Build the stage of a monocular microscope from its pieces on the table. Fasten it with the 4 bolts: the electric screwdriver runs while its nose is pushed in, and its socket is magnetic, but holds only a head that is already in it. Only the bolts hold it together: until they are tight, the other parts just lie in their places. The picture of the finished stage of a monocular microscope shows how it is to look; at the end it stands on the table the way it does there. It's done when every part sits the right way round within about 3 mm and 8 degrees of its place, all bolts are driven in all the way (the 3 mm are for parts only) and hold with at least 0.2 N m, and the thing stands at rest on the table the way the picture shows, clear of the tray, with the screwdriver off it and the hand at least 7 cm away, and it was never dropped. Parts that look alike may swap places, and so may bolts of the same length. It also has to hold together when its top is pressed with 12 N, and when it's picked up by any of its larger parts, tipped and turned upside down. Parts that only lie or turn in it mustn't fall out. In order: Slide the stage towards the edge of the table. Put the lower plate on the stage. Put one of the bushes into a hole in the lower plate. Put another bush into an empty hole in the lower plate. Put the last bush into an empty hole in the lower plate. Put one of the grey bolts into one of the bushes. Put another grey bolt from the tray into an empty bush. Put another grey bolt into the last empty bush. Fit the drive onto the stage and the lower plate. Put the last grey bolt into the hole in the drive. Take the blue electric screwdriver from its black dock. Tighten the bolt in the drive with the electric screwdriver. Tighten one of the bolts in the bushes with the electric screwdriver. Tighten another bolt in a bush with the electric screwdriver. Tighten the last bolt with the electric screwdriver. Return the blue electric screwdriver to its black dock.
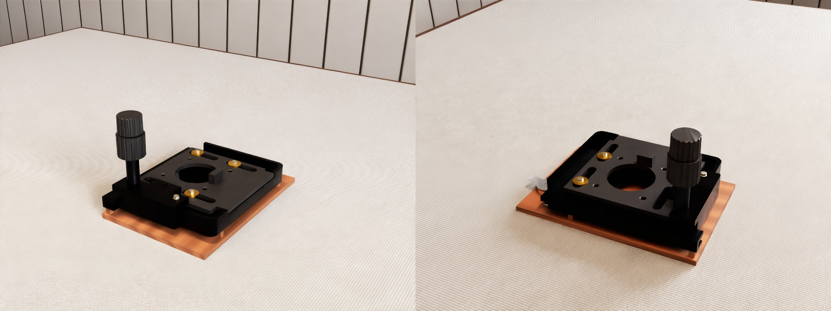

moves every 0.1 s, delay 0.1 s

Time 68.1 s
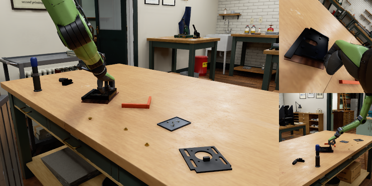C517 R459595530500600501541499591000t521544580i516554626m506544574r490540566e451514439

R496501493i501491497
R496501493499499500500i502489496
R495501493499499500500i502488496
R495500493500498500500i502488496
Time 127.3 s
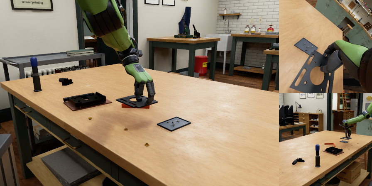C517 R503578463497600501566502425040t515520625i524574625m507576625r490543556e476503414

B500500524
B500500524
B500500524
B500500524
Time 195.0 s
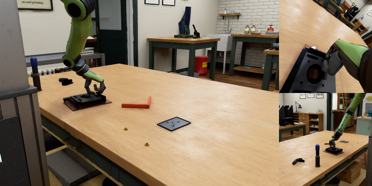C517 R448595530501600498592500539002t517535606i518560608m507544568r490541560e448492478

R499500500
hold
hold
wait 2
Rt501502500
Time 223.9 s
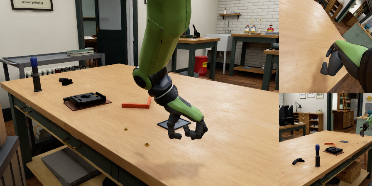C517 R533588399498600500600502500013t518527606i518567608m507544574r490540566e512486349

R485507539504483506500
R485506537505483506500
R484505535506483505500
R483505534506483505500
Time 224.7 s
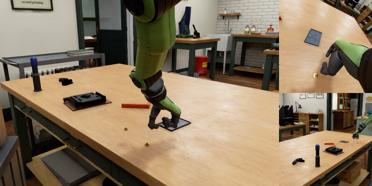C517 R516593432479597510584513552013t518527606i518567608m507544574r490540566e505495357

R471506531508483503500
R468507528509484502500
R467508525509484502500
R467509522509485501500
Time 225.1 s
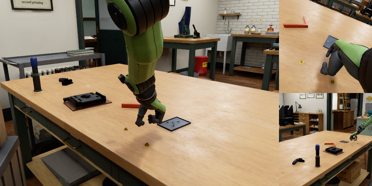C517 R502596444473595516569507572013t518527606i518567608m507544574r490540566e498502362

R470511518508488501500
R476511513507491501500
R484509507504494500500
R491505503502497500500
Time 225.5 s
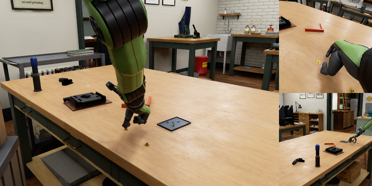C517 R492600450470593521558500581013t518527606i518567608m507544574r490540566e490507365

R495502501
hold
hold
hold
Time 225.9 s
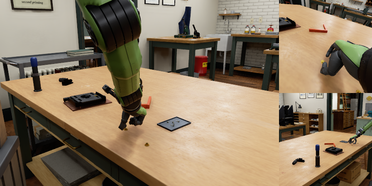C517 R491601451469593522557500582013t518527606i518567608m507544574r490540566e489507366

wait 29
R500501500
R499502501
R498503501
R498504501
R498504501
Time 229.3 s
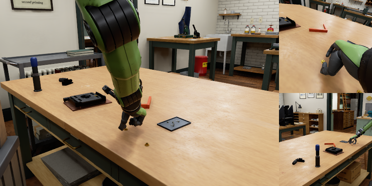C517 R490602451469593522557500582013t518527606i518567608m507544574r490540566e488508367

R498504502
R498504502500499500500
R497504502
R498504501
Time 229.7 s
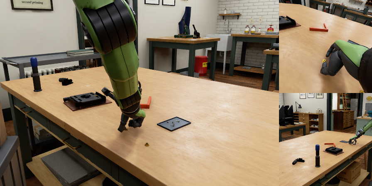C517 R489604452469593522556499583013t518527606i518567608m507544574r490540566e486509368

R499503500500500500500
hold
R500501500
R500501501
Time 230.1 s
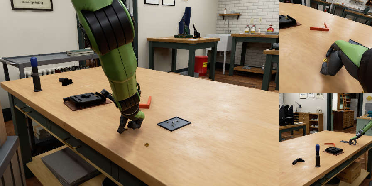C517 R489605452469593522556499583013t518527606i518567608m507544574r490540566e486509369

R500501500
R500501500
hold
R500501500
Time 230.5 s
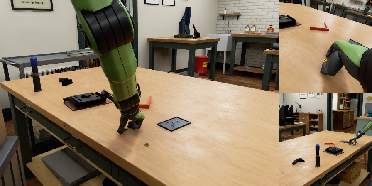C517 R489605452469593522556499583013t518527606i518567608m507544574r490540566e486509369

R501502500
R501502499
R500500500
Rt499500501
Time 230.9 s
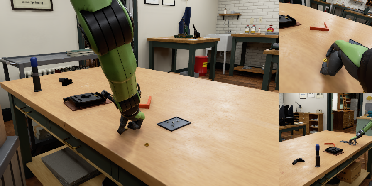C517 R489605452469593522556499583013t518527606i518567608m507544574r490540566e486509369

Ri499500500
hold
hold
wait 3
Rt499499500
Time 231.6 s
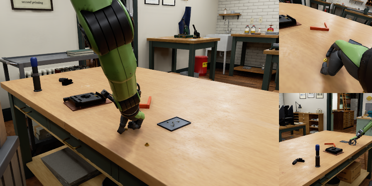C517 R489605452469593522556499583013t517527606i517567608m507544574r490540566e486509369

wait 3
Rt499499501
hold
R500500499i500499500
R500499499t500503499i500497499m500500499r500500499
R500499499t501504499i501496499m500500497r500500497
hold
R500499500m500500497r500500497
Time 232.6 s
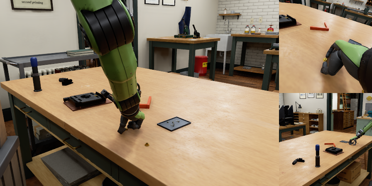C517 R489605451469593521556500583008t518531606i518563607m507544572r490540563e486509369

Rt500502500i500498500m500500497r500500497
Rm500500497
Rt500502499i500498499m500500497r500500497
Ri500498500m500500497r500501497
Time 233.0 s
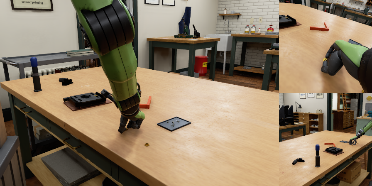C517 R489605451469593522556500583005t518533605i518561607m507544568r490541560e486509369

Rt500502500i500498500m500500497
Rt500502500i500498500m500501498r500501499
Rt500502500i500498500m500501498r500501499
Rt500502500
Rt500502500i500498500
Rt500502500
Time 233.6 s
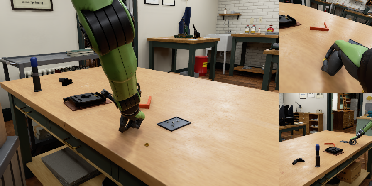C517 R489605451469593522556500583000t518536605i519558607m507545564r490542557e486509369

Ri500498500
Rt500502500i500498500
hold
Rt500502499i500498499
Rt500503499i500497499
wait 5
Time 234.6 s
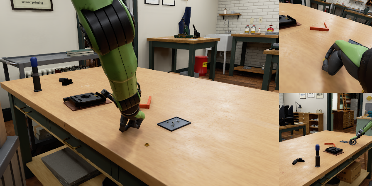C517 R489605451469593522556500583000t518537606i519557607m507545564r490542557e486509369

R500500500
R500499501
R499498501
R499496501
R500495500
R500494499
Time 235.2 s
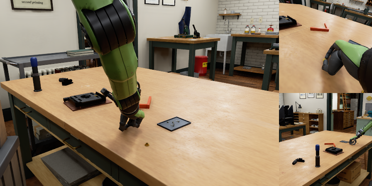C517 R489603452469593522556499583000t518537606i519557607m507545564r490542557e487509368

hold
R499498500
hold
hold
hold
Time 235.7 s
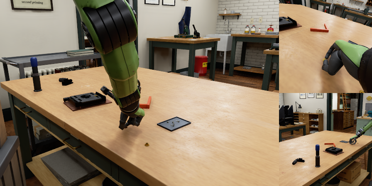C517 R489602451469593521556500583000t518537606i519557607m507545564r490542557e487508367

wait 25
R500499499499498497500
R500499498498495494500
R500498497497491491500
R499498497496488488500
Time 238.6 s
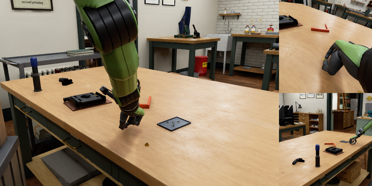C517 R489602451473595518552498585000t518537606i519557607m507545564r490542557e488508366

R499497498496486487500
R499497498497486488500
R499497498498486488500
R499498498498486489500
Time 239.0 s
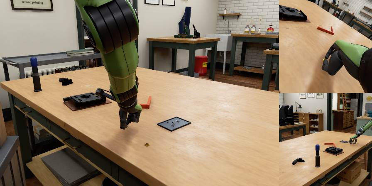C517 R489601450488599509533495594000t518537606i519557607m507545564r490542557e488508365

R499498499499485489500
R499499499499485489500
R499499500500485489500
R498498500500485489500
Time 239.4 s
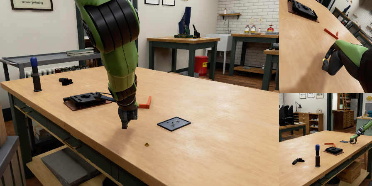C517 R490600449503600507511493599000t518537606i519557607m507545564r490542557e488508365

R498498500500485489500
R498499500501485489500
R499500500502485489500
R499500500502485489500
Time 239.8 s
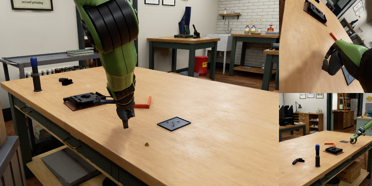C517 R490600450518598511487492599000t518537606i519557607m507545564r490542557e488508364

R498500500502485489500
R498500500502485489500
R498500501503485489500
R498500501504485489500
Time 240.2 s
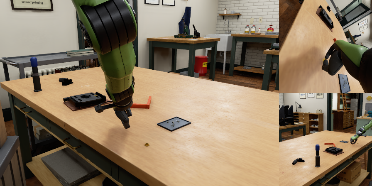C517 R489600450531593519464493593000t518537606i519557607m507545564r490542557e487508363

R499501501504486489500
R499501500504486489500
R498501501505486489500
R497502500506486489500
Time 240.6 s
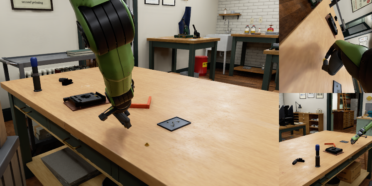C517 R489599451540586533444494583000t518537606i519557607m507545564r490542557e486508363

R497503501507487489500
R497503501508487489500
R497503501508488489500
R497503500509488489500
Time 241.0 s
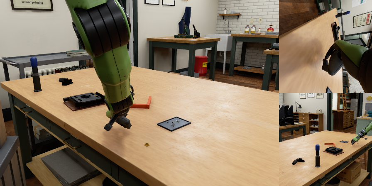C517 R488600452545574550428497570000t518537606i519557607m507545564r490542557e483510364

R497503500510489489500
R498504500510490489500
R498503500510492491500
R498503499508494494500
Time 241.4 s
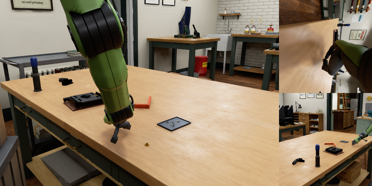C517 R487601453547558567418500557000t518537606i519557607m507545564r490542557e480511367

R498501499506497496500
R499500499503498498500
R500500500501499499500
hold
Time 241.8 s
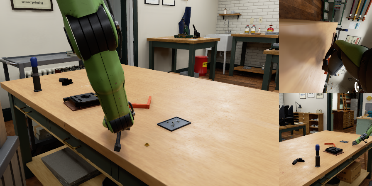C517 R486601453546551573415500553000t518537606i519557607m507545564r490542557e478512369

R500500500500500500500
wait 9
R500501500
hold
R500502500
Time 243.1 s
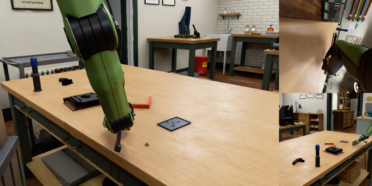C517 R486601453546551573416500553000t518537606i519557607m507545564r490542557e478512369

R500502501
R500502500
R500502499500500500500t501503499
R499502499
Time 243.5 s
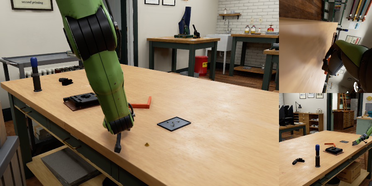C517 R486602453546550573416500554000t517537606i519557607m507545564r490542557e477512371

R499501499
R499501499
R499501498
hold
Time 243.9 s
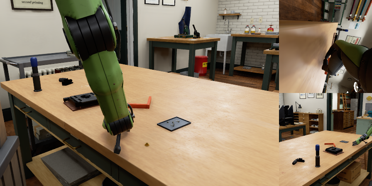C517 R486602452546550573416500554000t518537606i519557607m507545564r490542557e477512370

R499500499
R499500499i501497498
R499501498
R499501498
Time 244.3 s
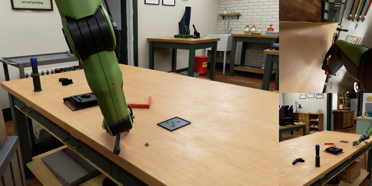C517 R486603452546550573416500554000t518537606i519557607m507545564r490542557e477513370

R498500499t500504498i500497499
R499500499t500502499i500499500
Rt499498501i499502501m500499504r500499504
Rt499493501i499506501m500500504r500499505
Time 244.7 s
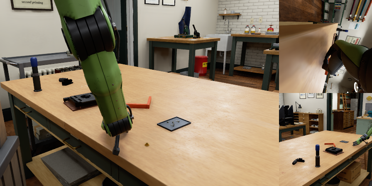C517 R485603451546550573415500553000t518540605i519555606m507545564r490542557e477513370

Rm500501505r500498506
Rt500496501m499501504r500499505
Ri500501501
Rt500495501i499504501m500500502r500500502
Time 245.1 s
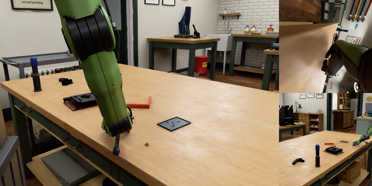C517 R485603451546550573415500553004t517534606i518560607m506545570r490540565e477513370

R500499500t500496500m500500502
R500498500t500494501i499505500
R500498499500499500500t500497500
R499497499m500499501
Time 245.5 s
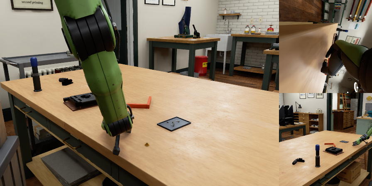C517 R485602451546550573415500553011t517529607i517565608m506545572r490540566e477512369

R499495500
R500493501500499500500m500499501
R500492500m500499501
R500493499500499500500
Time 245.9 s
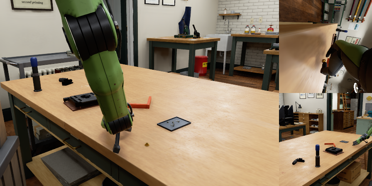C517 R485600451545550573415500552012t518528607i517566608m506544574r490540566e479511366

hold
hold
hold
hold
hold
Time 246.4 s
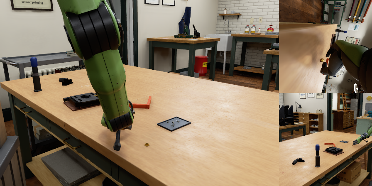C517 R485599451545550574414500552012t518528607i517566608m506543574r490540566e480511365

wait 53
R500499500t500505500i501495500
hold
R503499502i501495500
R510499507500501500500t500502500i500495500
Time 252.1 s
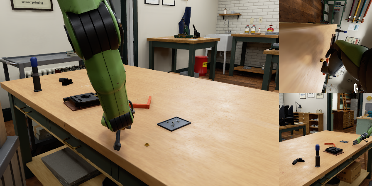C517 R486599451545550574414500552005t518532607i518562608m506543574r490540566e480511365

R514500510i500495500
R510502509500502500500t500502500
R505503507t500503500
R501504504t500503500
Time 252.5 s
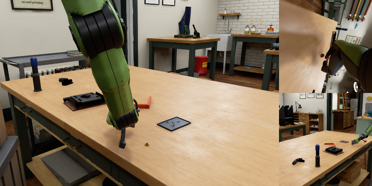C517 R490599455546550573416500554001t517534607i518557608m506543574r490540566e481511369

R500505500
R499504497t500501498i500497498m500500499r500500499
R498502495t500502498i501495498m500500497r500500497
R498501494i501496498m500500497
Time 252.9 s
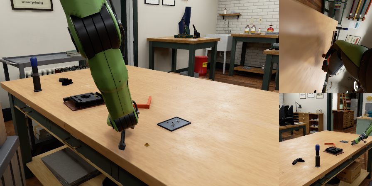C517 R489601454547550573416500554000t518537605i519554607m506543572r490540564e480512370

R498500495m500500497r500500497
R497500496t500500501i499503501m500500502r500500503
R497500497
R498499497500499500500
